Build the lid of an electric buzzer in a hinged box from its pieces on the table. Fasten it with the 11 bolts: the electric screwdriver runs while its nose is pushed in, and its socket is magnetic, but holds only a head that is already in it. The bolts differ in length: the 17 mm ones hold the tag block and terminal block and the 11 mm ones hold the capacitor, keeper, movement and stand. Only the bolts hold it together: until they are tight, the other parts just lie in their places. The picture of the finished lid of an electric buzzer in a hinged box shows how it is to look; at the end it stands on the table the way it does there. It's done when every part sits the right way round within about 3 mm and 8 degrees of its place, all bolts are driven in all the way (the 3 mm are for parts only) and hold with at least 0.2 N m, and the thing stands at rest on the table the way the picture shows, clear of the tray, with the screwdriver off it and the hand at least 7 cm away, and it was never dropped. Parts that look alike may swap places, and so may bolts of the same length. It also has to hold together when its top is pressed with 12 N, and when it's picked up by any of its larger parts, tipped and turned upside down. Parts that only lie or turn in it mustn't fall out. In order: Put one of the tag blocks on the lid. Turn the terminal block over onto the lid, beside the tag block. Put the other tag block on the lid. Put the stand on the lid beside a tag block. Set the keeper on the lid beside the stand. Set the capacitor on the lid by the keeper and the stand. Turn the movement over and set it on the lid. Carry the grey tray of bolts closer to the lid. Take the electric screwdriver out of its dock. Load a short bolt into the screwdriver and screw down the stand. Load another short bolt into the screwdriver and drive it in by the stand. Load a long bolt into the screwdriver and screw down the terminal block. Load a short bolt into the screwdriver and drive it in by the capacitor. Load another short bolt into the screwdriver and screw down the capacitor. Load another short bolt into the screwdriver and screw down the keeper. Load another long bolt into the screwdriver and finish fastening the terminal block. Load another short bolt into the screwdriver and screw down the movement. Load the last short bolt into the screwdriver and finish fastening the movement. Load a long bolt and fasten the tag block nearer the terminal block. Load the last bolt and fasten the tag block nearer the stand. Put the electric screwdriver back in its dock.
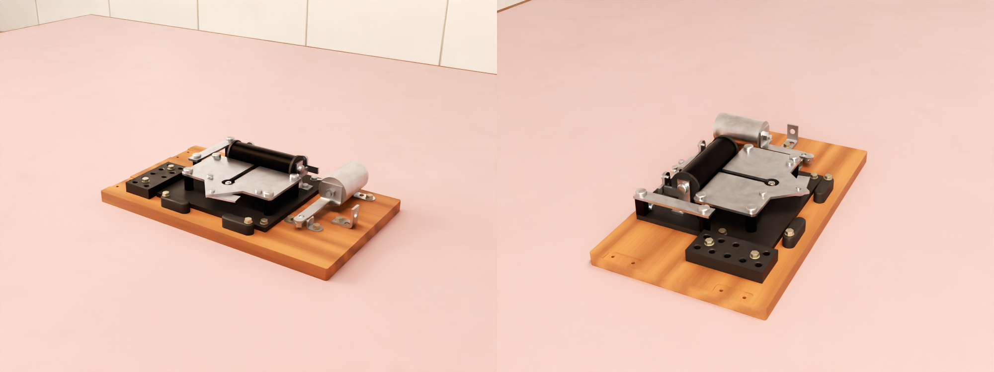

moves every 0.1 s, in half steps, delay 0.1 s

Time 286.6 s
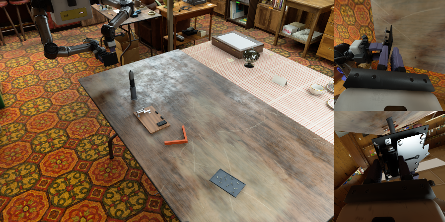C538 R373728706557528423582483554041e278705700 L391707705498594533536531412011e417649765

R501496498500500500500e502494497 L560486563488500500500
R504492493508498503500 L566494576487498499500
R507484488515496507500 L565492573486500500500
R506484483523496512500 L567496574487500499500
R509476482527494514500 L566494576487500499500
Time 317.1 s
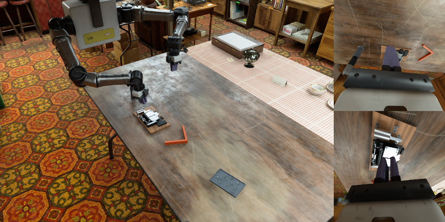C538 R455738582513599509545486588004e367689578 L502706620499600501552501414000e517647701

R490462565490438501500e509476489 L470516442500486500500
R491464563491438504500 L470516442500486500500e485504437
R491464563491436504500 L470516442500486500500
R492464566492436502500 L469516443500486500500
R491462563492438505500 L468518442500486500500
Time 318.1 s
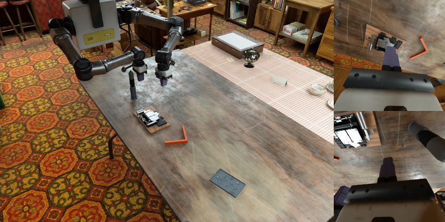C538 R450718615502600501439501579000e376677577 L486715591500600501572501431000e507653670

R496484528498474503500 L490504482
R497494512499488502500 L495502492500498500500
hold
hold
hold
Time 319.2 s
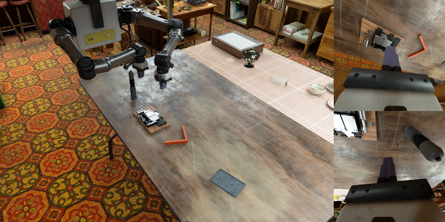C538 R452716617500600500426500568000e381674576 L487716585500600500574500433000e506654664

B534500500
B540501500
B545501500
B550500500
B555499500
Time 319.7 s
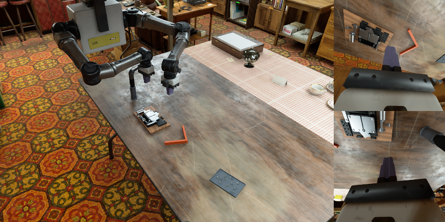C538 R463716601500600500426500568000e391674561 L498716568500600500574500433000e516654648

B559500500
B564501500
B567500499
B570500499
B572500500
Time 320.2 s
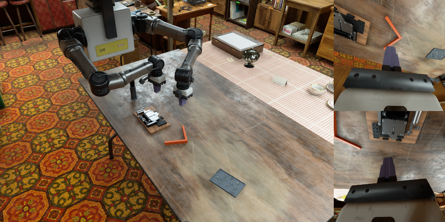C538 R480716573500600499426500568000e408674534 L515716540500600500574500433000e533654621

B574500500
B575500500
B576501500
B576500500
B576500500
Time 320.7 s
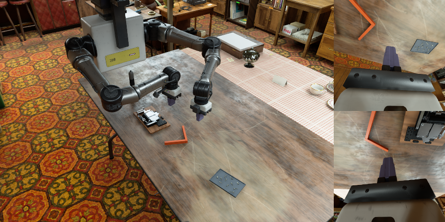C538 R502716540500600500426500568000e429674502 L537716508500600500574500433000e554654589

B575500500
B574500500
B570500499
B568501499
B565501500
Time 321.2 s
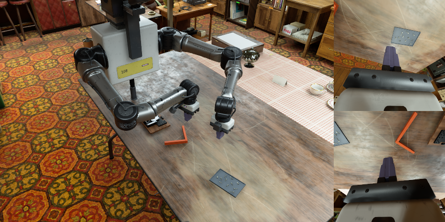C538 R522716508500600499427500568000e450674469 L557716475500600500574500432000e575654556

B561500500
B556500500
B552500500
B547500500
B542500500
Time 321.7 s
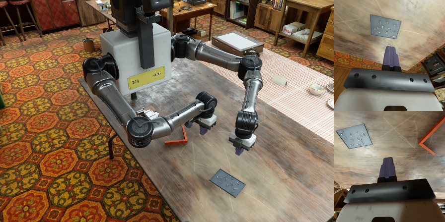C538 R539716482500600500426500568000e467674443 L574716450500600500574500433000e592654530

B536500500
B530500500
B523501500
B517500500
B510500500
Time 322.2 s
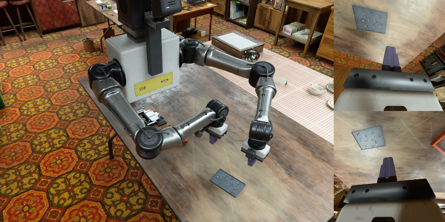C538 R548716469500600499427500568000e477674428 L583715436500600500574500433000e602654515

hold
hold
hold
hold
hold
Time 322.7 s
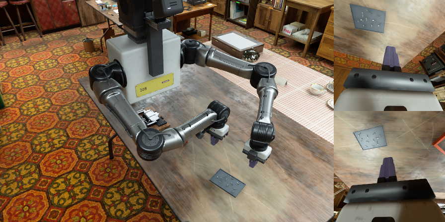C538 R548716467500600499427500568000e478674426 L583716435500600500574500432000e603654513

hold
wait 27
R500512500 L500512500
R500532500 L500532500
R497558501 L500558500
R497578501 L500578500
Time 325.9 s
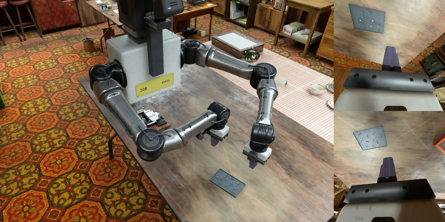C538 R549718467500600499426501568000e478676426 L583718435500600500574500433000e603656512

R500590500 L499588502
R502594501 L499590502
R501592503500498500500 L500590500e483542489
R499588502 L502588501
R498574499 L500574500
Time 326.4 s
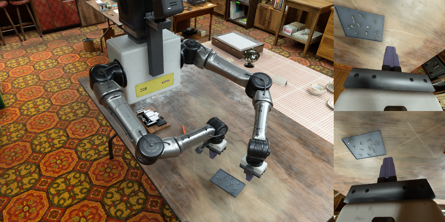C538 R549741468500600500426500567000e476687430 L583740435500600501574501432000e599667510

R498554499 L500554500500498500500
R501532498 L501532498
R501512498
hold
hold
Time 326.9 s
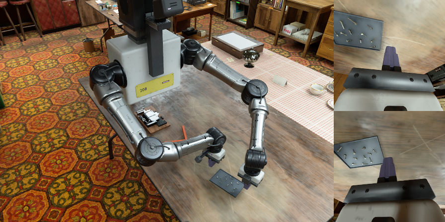C538 R549754467500600500426500567000e475693434 L583753435500600501574501433000e596674509

hold
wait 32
R501510498 L499510502
R503528495 L495530504
R505544496 L494546506
R505552496e505514519 L493554507
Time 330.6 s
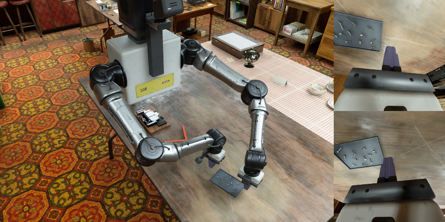C538 R549756467500600500426500567000e475694434 L583755435500600501574501433000e595676509

R505550496 L495550504
R502542497 L496544502
R501530498 L498532503498500499500
R504520498 L498522503
R505512496 L497512505
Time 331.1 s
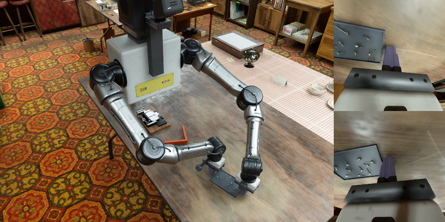C538 R550767466500600500426500567000e476698439 L582767436500600501574500433000e591682508

R506506494 L492506505
R507504493 L490504508
R511504490 L486504510
R512504488500502500500 L488504512
R513502487 L488504512
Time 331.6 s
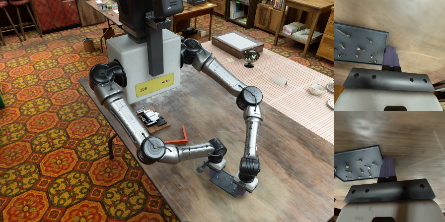C538 R551769465500600500426500567000e477698440 L581768437501600500574499433000e592683509

R514504485 L487504513
hold
hold
hold
hold
hold
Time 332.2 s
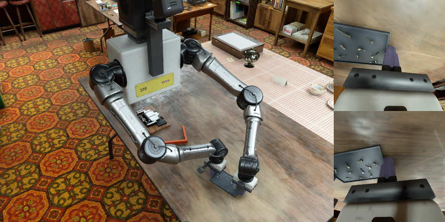C538 R551769465498600502426497567000e477698441 L580768438502600498574498433000e592683509

R514500485 L488500512e503494499
R514480485 L487480513
R513456487496500495500 L485458512504500505500
R501440487496492495500 L480446518504492505500
R485442486496482495500 L472450527504482505500
R470460488496474495500 L463468541504476505500
